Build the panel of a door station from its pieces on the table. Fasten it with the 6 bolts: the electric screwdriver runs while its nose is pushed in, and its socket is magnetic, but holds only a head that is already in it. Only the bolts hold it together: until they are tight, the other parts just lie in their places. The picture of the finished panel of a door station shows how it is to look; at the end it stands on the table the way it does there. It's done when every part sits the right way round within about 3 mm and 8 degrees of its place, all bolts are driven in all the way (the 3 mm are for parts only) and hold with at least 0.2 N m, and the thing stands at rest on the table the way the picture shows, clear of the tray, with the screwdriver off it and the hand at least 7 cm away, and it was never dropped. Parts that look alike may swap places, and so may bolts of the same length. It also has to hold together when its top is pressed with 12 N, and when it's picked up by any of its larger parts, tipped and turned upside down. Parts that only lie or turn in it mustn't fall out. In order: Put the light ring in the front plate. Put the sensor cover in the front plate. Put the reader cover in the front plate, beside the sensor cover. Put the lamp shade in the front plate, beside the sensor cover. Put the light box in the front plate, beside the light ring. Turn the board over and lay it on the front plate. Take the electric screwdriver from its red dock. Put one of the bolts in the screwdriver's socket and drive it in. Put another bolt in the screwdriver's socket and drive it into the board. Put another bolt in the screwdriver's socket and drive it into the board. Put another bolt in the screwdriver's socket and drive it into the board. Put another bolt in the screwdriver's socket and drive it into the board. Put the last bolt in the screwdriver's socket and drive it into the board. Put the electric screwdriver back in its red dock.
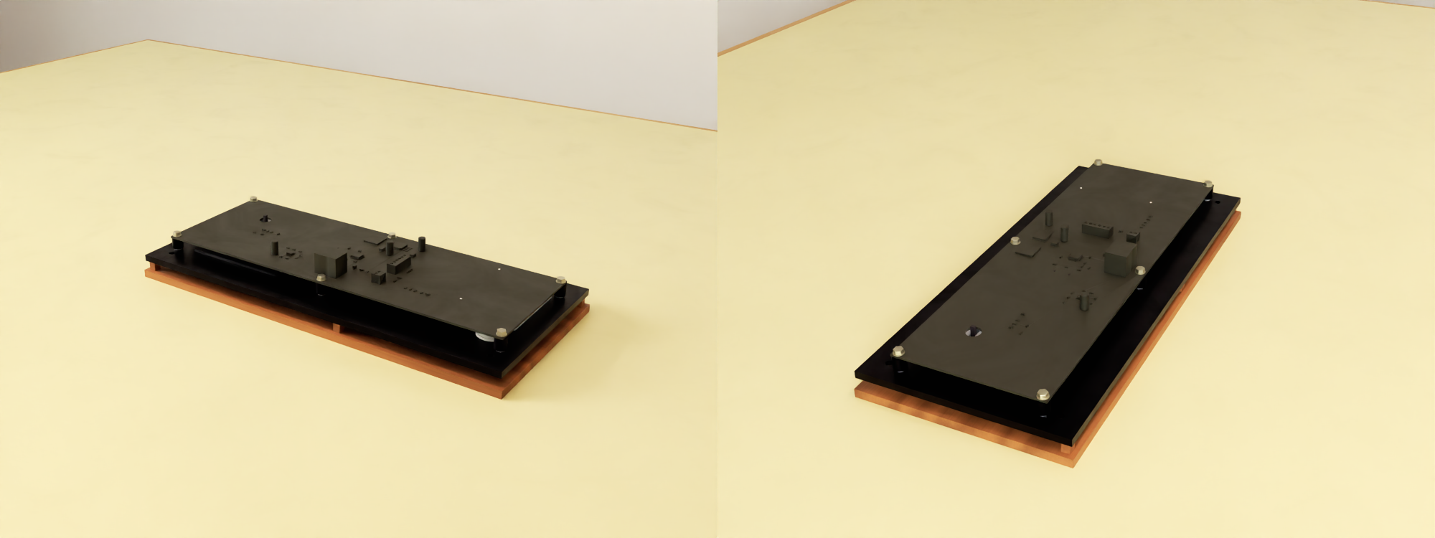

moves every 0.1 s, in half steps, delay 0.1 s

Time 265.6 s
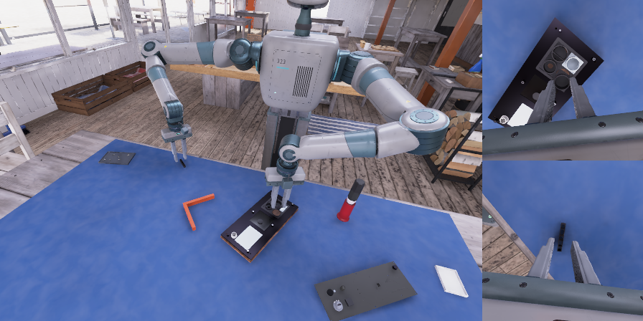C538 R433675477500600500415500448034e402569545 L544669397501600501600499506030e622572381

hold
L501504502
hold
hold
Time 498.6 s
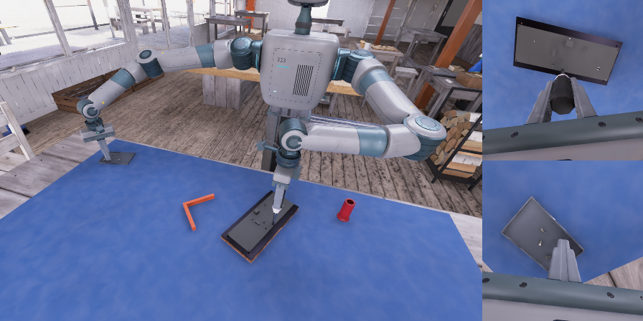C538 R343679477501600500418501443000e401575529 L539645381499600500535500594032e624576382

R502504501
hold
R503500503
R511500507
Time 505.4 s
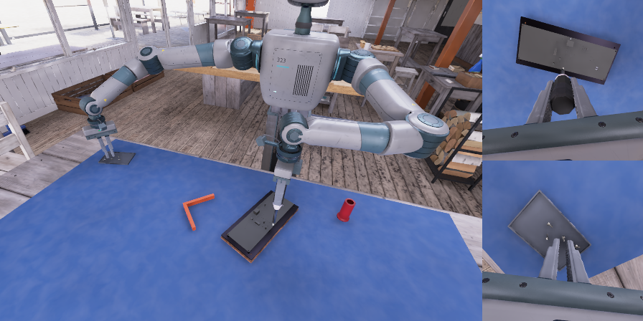C538 R344678482500600500418501443014e401573534 L538638382500600499533501594032e622572381

R502498501 L415454551
L404466557
L399474560
L399474560
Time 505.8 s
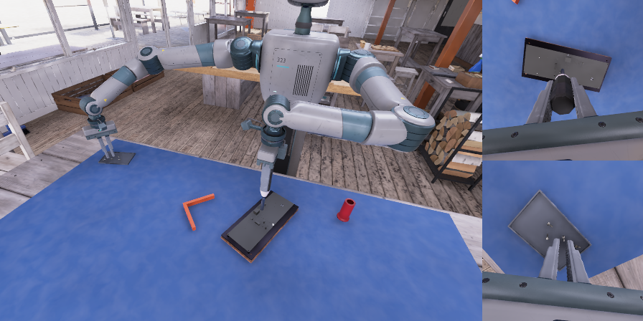C538 R344678482501600500418501443014e401573534 L523631390500600500535500594032e605568382

L399476560
L399476560
L399476560
L404476557
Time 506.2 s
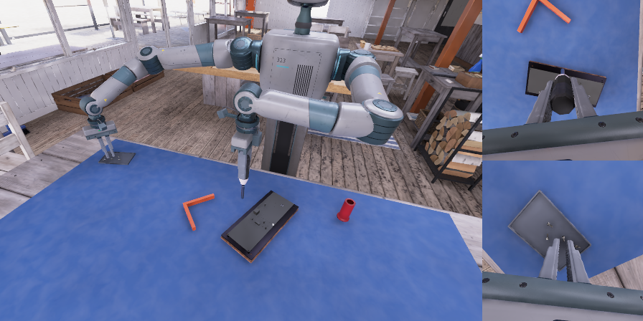C538 R344678482500600500418501443014e401573534 L505627400500600500535500594032e586566387

L413478552
L427480543
L444484536
L461486524
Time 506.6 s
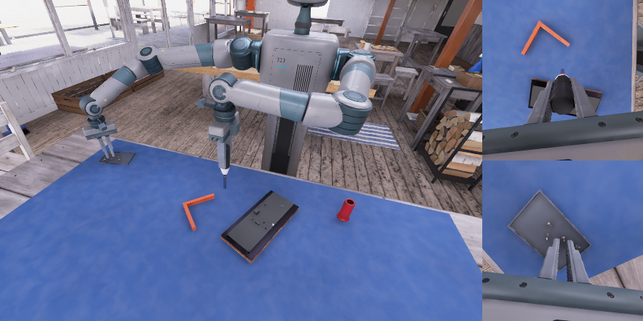C538 R344678482501600500418501443014e401573534 L490624408500600500535500594032e572563393

L476490516
L488492508
hold
hold
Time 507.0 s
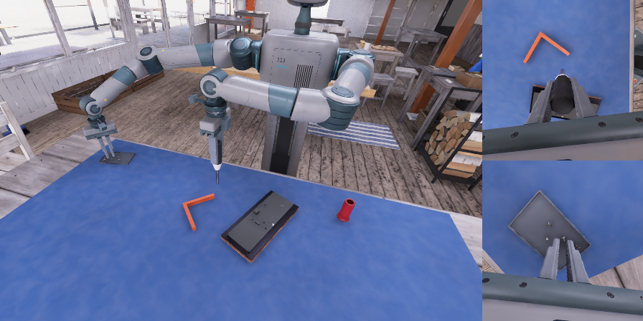C538 R344678482501600500418501443014e401573534 L485623411500600500535500594032e569563394

hold
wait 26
R502498501500492500497
R500500500500476500496
R498502499498462501500
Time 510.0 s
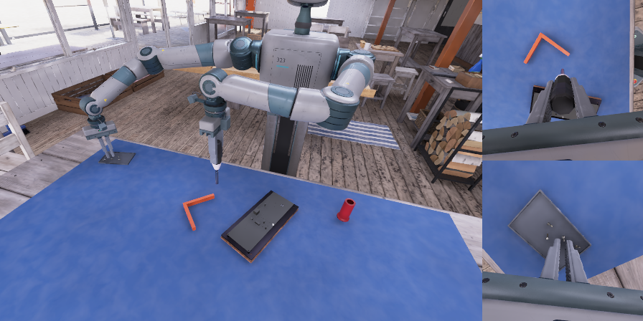C538 R344678482501600500421501439010e401573534 L485623411500600500535500594032e569563394

R498502499498454501500
R498502501501458502500
R500502500501470502500
R502504501500484500500
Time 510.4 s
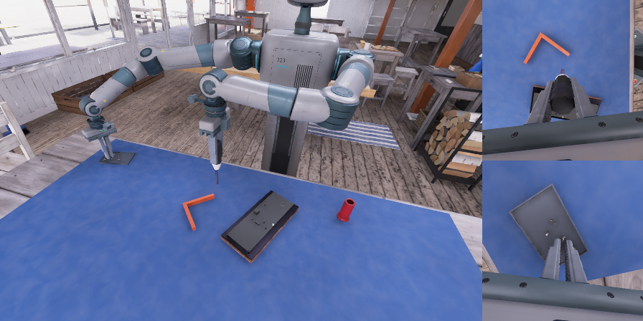C538 R343679482500600500438500422010e401574533 L485623411500600500535500594032e569563394

R502506501
R502506501500498500500
R502508501
R502508501
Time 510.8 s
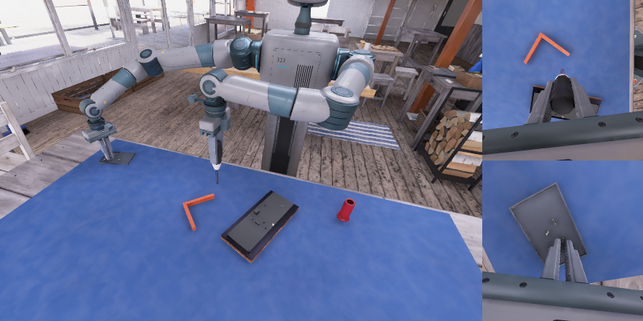C538 R343681482500600500440500420010e401575532 L485623411500600500535500594032e569563394

R502508501
R502496501
hold
hold
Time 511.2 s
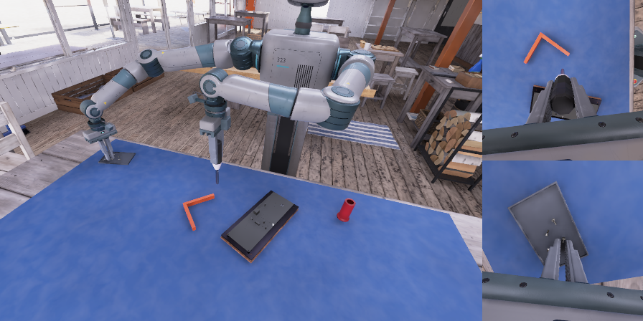C538 R343681482500600500440500420010e401575532 L485623411500600500535500594032e569563394

hold
hold
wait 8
R504496501500500500497
R504496501500500500509
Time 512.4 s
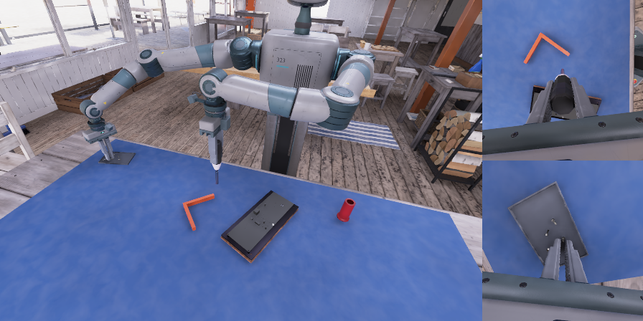C538 R343681482500600500440500420004e401575532 L485623411500600500535500594032e569563394

R502496501500500500497
R502496501
hold
R504490501
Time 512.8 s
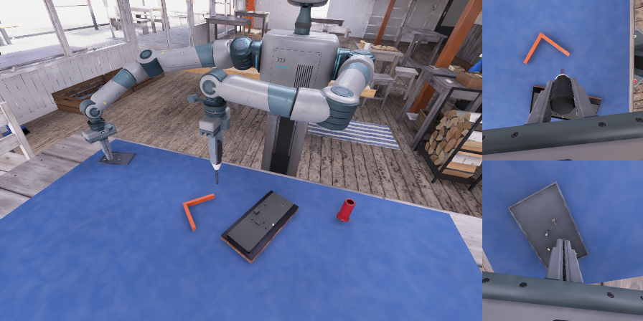C538 R343681482501600500440500420002e401575532 L485623411500600500535500594032e569563394

R502480501
R502474501500500500509
R503476503
R503482503
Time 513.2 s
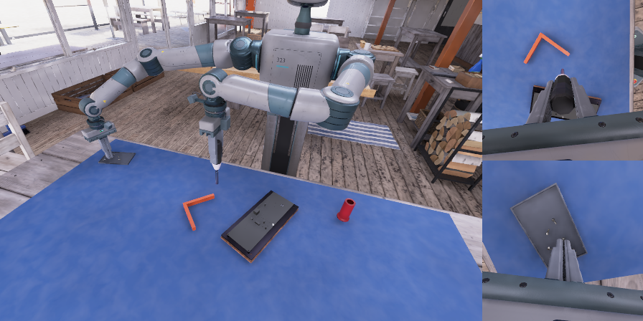C538 R343678482501600500440501420002e401574533 L485623411500600500535500594032e569563394

R502490501500500500509
hold
hold
hold
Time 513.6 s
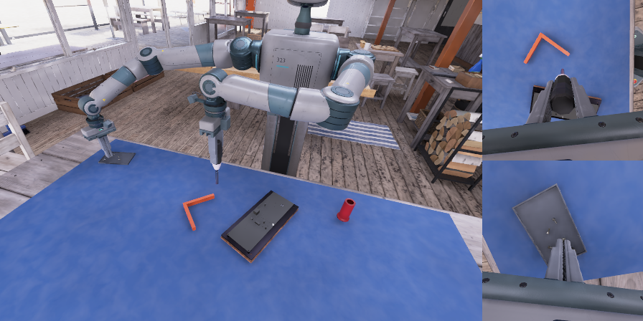C538 R343677482501600500440501420002e401573533 L485623411500600500535500594032e569563394

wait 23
R508486500498500501500
R516466497497500497500
R539456484493498490500
R574460467489498478500
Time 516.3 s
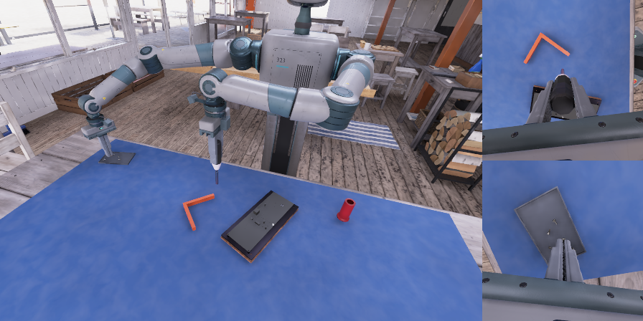C538 R345674481503600499440500420002e401571536 L485623411500600500535500594032e569563394

R604472449484496469500
R622482440481496464500
R627486438480496462500
R630486439478496461500
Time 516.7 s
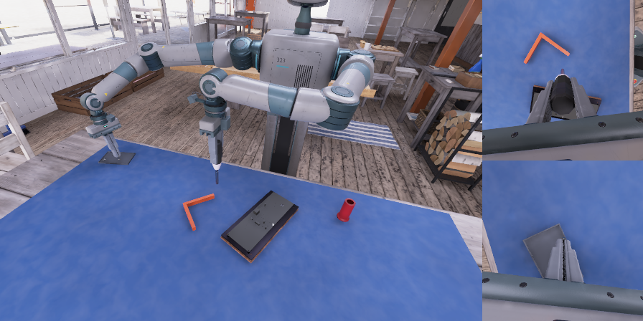C538 R364670471521597489443503418002e401570538 L485623411500600500535500594032e569563394

R630486439478496461500
R630486439478496461500
R629486437478496461500
R629486435478496461500
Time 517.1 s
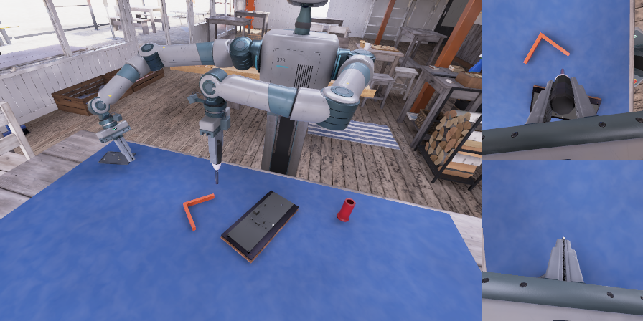C538 R386668460542588478446505416002e401571538 L485623411500600500535500594032e569563394

R627486436478496461500
R625486438478496461500
R626486440476496461500e501528475
R624484441476498463500
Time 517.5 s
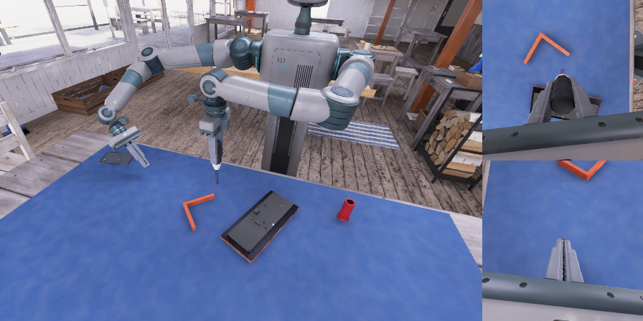C538 R407667449561572469449506414002e401575536 L485623411500600500535500594032e569563394

R624484439476498463500
R624482439476498463500
R622484442476498463500
R622482442476498463500
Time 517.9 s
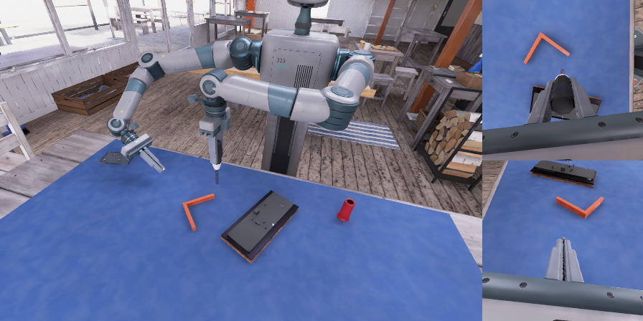C538 R428664439576553461452505413002e402581532 L485623411500600500535500594032e569563394

R623482443476498463500
R622480442476498463500
R620480442476500463500
R620480442476500463500
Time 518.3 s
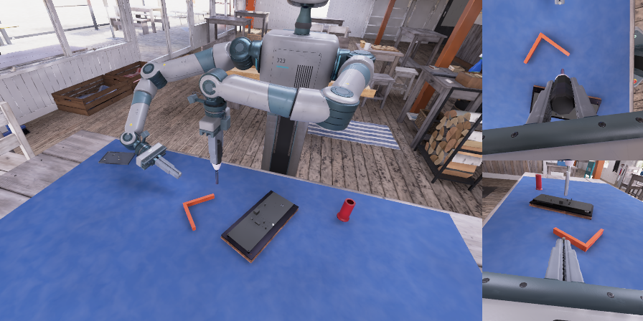C538 R449661428585529456454503411002e404592526 L485623411500600500535500594032e568563395

R615482446477500465500e530578453
R609482448480500469500
R597486454484500474500
R586490461488500481500
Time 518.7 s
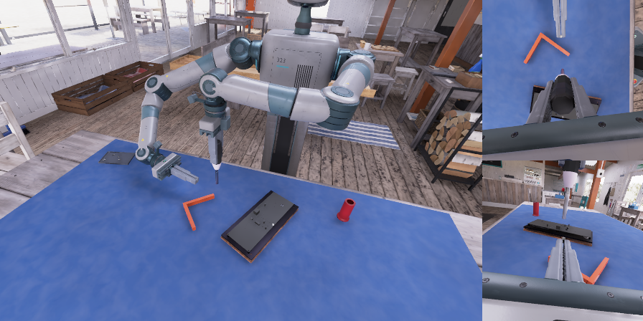C538 R468659419589507454454501411002e409604519 L485623411500600500535500594032e568563395

R575492466492500488500
R568494471
R557494474
R544496480
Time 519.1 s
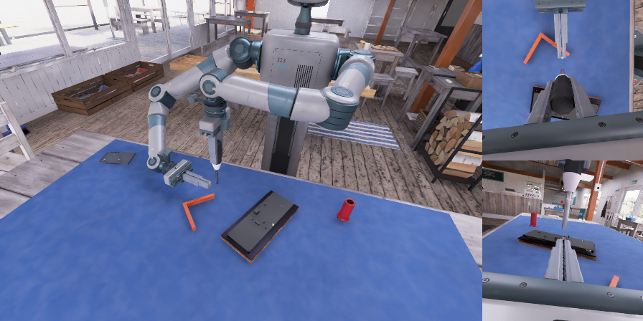C538 R479658413589500454454501411002e413611515 L485623411500600500535500594032e568563395

R528496487
hold
hold
R504498501
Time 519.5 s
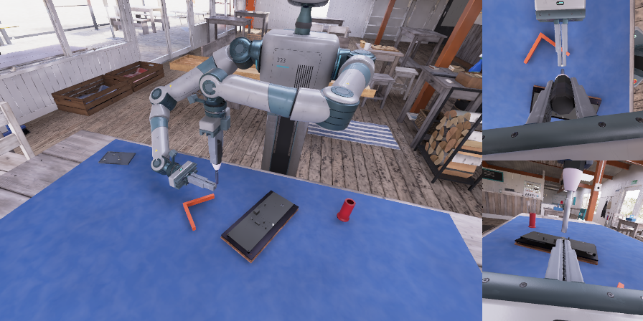C538 R483658411589500454454500411002e414612514 L485623411500600500535500594032e568563395

hold
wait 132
R508496500
R516494497
R519494494
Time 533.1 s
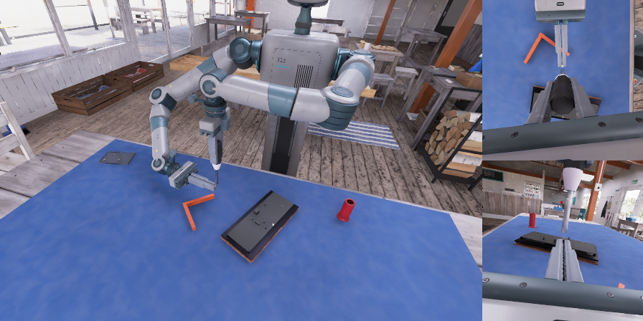C538 R484658411589500454454501411002e414612513 L485623411500600500535500594032e568563395

R519494494
R515492495
R510486499e500496492
R506484500
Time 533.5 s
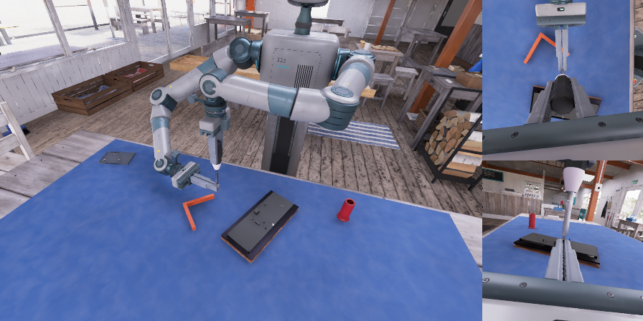C538 R486657410589500454454501411002e414612513 L485623411500600500535500594032e568563395

R502486501
R502488501499500498509
R502486501
R502490501498500499500
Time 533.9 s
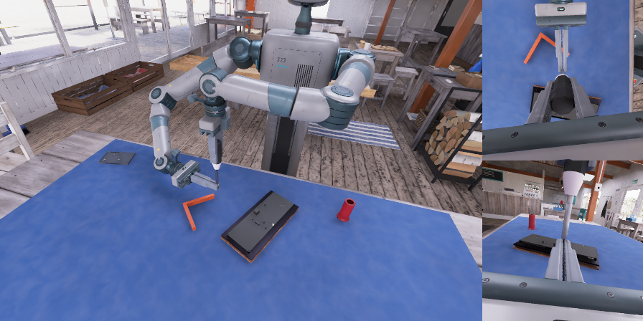C538 R486655410589500454454501411003e414611513 L485622411500600500535500594032e568562395

R502494501
R502500501
R501504502
R501504502
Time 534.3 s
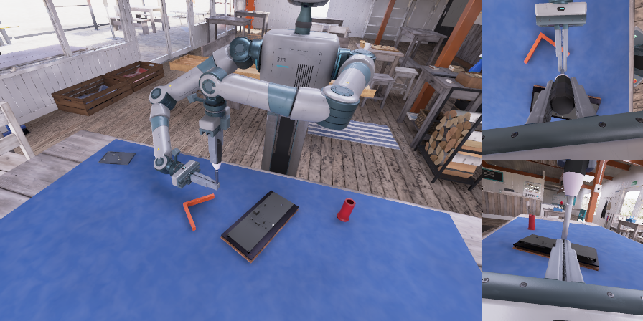C538 R486656410589500454454500411003e414611513 L485623411500600500535500594032e568562395

R499502502
R499498504
R499492504
R501490502
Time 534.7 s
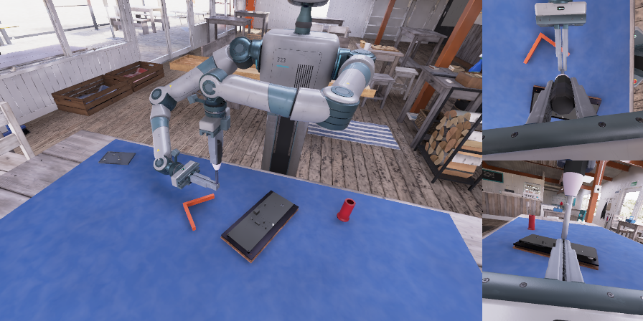C538 R485656410589500454454500411002e414611513 L485623411500600500535500594032e568563395

R501488502
R502488501
R502488501
R502488501
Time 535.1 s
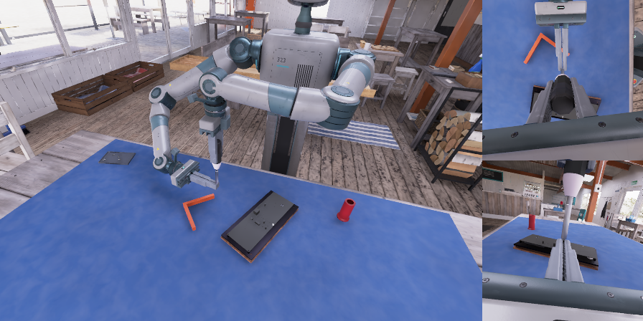C538 R485655410589500454454500411002e413611513 L485622411500600500535500594032e568562395

hold
R502490501
R502490501
hold
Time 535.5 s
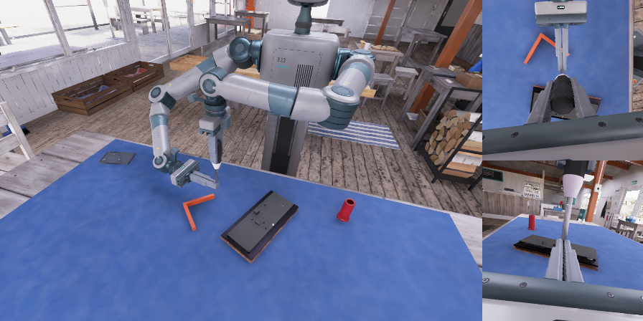C538 R485654410589500454454500411002e413610514 L485622411500600500535500594032e568562395

hold
R502492501
hold
R502490501
hold
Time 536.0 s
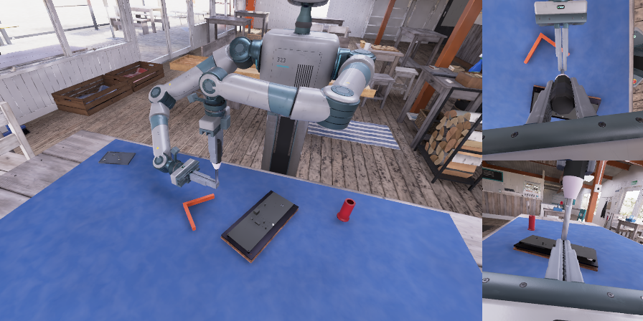C538 R485654410589500454454500411003e413610514 L485622411500600500535500594032e568562395

R503494503
R503494503499500498509
R502498501501500502500 L503496503
hold
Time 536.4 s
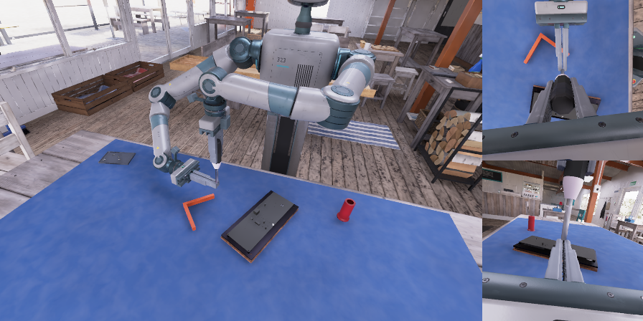C538 R485654410589500454454500411003e413610514 L485622411500600500535500594032e568562395

hold
L502500501
hold
hold
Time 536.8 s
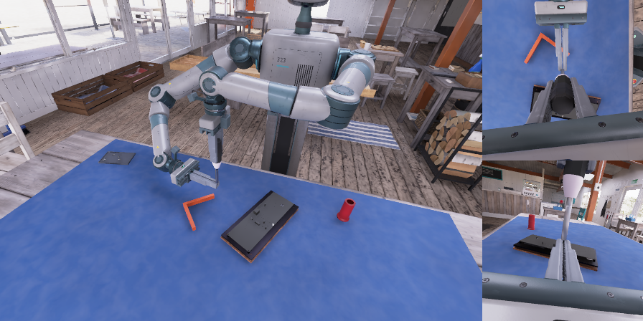C538 R485654410589501454454500411003e413609514 L485622411500600500535500594032e568562395

R502494501
hold
hold
hold
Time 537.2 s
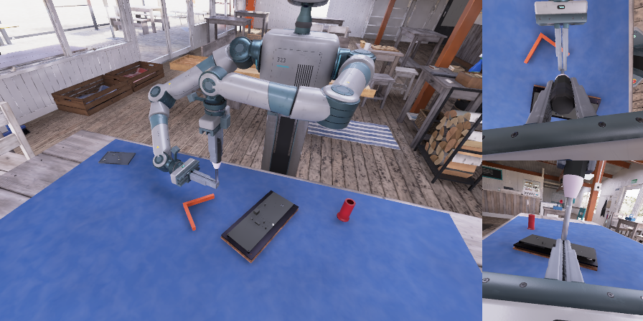C538 R485654410589502454454500411003e413609514 L485622411500600500535500594032e568562395

hold
hold
R502496501
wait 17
R502496501499500498515
R502496501499500498511
hold
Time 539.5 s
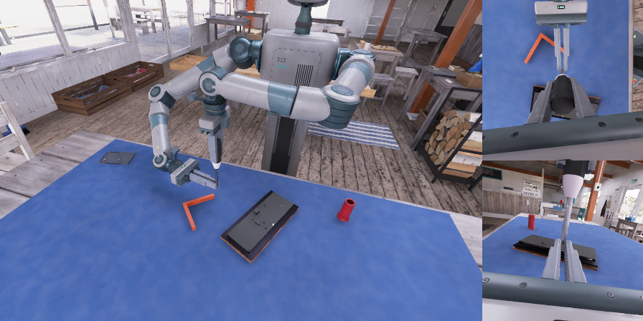C538 R485653410589501454454500411014e413610514 L485622411500600500535500594032e568562395

hold
hold
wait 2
R499502502
R495504506
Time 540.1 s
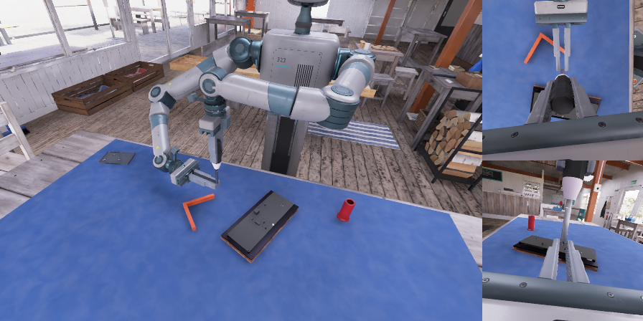C538 R485654410589501454454500411014e413610514 L485622411500600500535500594032e568562395

R485504511
R472502517499500502497 L506496500
R463502522500500506496 L524502495
R458502526502498512500 L546510486
